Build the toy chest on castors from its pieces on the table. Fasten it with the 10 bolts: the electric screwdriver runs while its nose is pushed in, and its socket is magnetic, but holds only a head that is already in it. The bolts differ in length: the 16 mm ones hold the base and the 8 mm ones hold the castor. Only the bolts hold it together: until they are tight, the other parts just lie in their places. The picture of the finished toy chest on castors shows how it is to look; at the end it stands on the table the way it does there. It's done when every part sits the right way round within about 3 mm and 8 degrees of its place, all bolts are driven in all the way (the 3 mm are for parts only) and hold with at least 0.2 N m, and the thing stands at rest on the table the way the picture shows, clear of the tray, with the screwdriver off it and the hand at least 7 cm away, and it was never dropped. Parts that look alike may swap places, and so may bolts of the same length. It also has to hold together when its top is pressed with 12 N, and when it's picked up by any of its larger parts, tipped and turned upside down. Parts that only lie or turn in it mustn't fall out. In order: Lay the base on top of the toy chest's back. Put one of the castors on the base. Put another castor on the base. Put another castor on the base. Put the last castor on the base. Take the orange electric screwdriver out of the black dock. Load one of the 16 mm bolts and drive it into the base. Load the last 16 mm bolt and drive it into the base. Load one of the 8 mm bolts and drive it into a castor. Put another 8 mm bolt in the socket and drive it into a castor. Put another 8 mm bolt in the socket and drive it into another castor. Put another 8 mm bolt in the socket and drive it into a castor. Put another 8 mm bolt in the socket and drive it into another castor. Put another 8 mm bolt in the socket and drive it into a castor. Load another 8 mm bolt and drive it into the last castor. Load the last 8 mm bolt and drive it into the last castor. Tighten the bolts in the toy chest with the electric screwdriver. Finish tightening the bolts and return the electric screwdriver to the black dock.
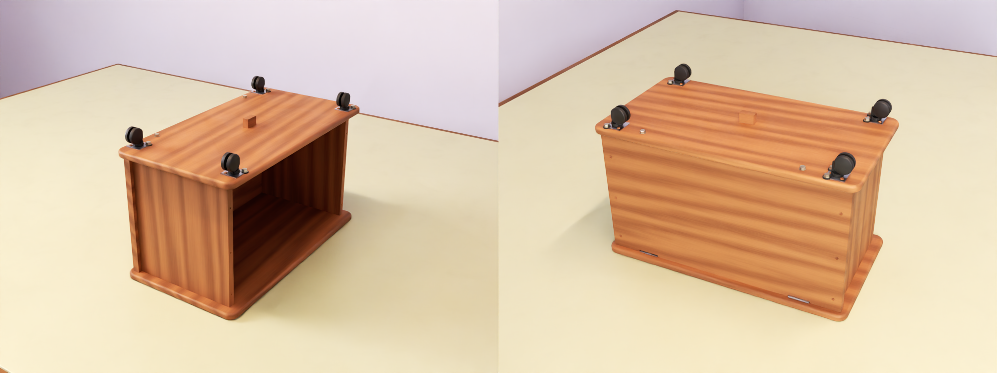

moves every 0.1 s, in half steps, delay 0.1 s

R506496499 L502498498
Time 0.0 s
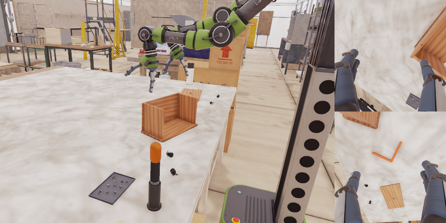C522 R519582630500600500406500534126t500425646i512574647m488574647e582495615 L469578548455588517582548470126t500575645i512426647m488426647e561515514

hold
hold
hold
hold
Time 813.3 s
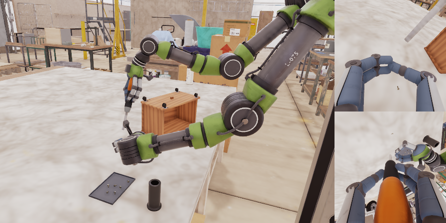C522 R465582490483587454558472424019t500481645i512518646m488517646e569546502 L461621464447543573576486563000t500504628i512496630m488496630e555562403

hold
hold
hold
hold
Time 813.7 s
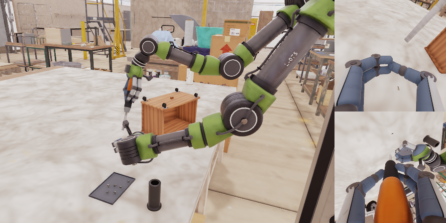C522 R464582490483587454558472424019t500481645i512518646m488517646e569546502 L460621464447543573576486563000t500504628i512496630m488496630e555562403

hold
hold
hold
hold
hold
hold
hold
hold
hold
hold
hold
hold
hold
hold
hold
hold
hold
hold
hold
hold
hold
hold
hold
hold
hold
hold
hold
hold
hold
hold
hold
hold
hold
hold
hold
hold
hold
hold
hold
hold
hold
hold
hold
hold
hold
hold
hold
hold
hold
hold
hold
hold
hold
hold
hold
hold
hold
hold
hold
hold
hold
hold
hold
Rm500484494
hold
hold
hold
hold
hold
hold
hold
hold
hold
hold
hold
hold
hold
hold
hold
hold
hold
hold
hold
hold
hold
hold
hold
hold
hold
hold
hold
hold
hold
hold
hold
hold
hold
hold
hold
hold
hold
hold
hold
hold
hold
hold
Rt500521491
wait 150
Lt500499500m500501500
L502496498495506503500
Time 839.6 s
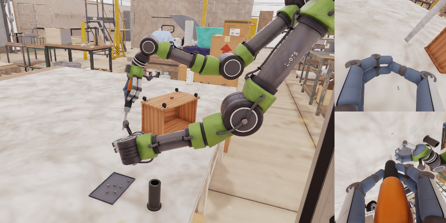C522 R464582490483587454558472424019t500481645i512518646m488517647e569546502 L461621464447543573576486563000t500504628i512496630m488496630e555562403

L503494496491516506500
L502490490481532513500t500500499i500499500m500500499
L503486484472548517500t500503501i500498501m500498500
L502480480465564524500t500508502i500493501m500494501
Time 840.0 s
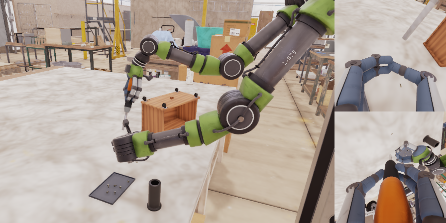C522 R464582490483587454558472424019t500481645i512518646m488517647e569546502 L461620464454546576583494555000t500505628i512495630m488495630e552561403

L503478476458574527500t500505502i500496501m500496501
L503478476456578528500t500507500i500493500m500493500
L502478478454580528500t500503500i500497500m500497500
L502480480452580529500t500505500i500495500m500495500
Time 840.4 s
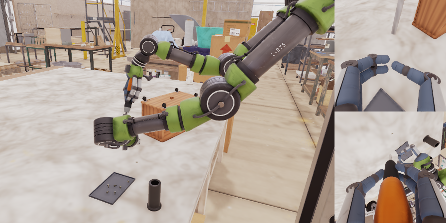C522 R464582490483587454558472424019t500481645i512518646m488517647e569546502 L461618460478558578597517515006t500512629i512489631m488489631e539552404

L501482482451580531500
L501484482451580531500t500504500i500495500m500496500
L500486482451580531500i500497500
L500484482453580530500t500504500i500496500m500496500
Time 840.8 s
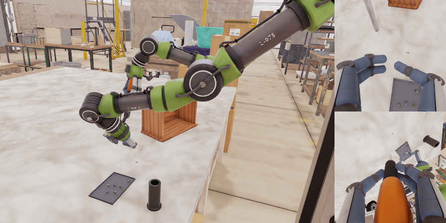C522 R464582490483587454558472424019t500481645i512518646m488517647e570546502 L461616456499576565588532464014t500517630i512484631m488485631e528541410

L503484482454582528500
L509480483455580532500t500503500i500497500m500497500
L515478485456578538500
L523474484460574547500
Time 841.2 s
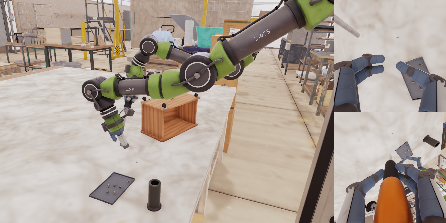C522 R464582490483587454558472424019t500481645i512518646m488517647e570546502 L461614452509591541554530421022t500520630i512481631m488481631e527537418

L528470481463570552500
L527472479462566539500
L520476481456558518500
L509484487459544502500
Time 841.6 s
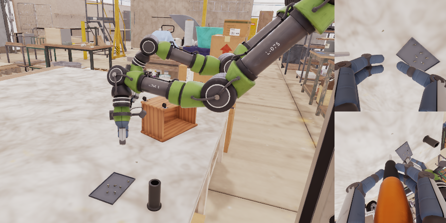C522 R465582490483587454558472424019t500481645i512518646m488517647e570546502 L465610448497598519510519402023t500521630i512480631m488481631e543552421

L503490494467530494500
L502494498481518494500
L504494499490508498500
L504496499
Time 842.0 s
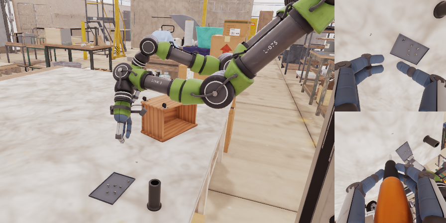C522 R464582490483587454558472424019t500481645i512518646m488517647e569546502 L465609447501600501493501400023t500521630i512480631m488481631e544551425

hold
hold
hold
hold
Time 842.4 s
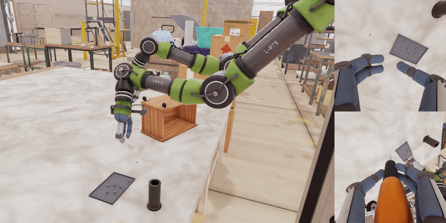C522 R465582490483587454558472424019t500481645i512518646m488517647e570546502 L465608447500600500492500400023t500521630i512480631m488481631e544551425

R502502500 L502504500
R504516501e496516501 L504518501e493516503
R504534501e496536501 L504536501e493536503
R504554501e496556501 L504554501e495556503
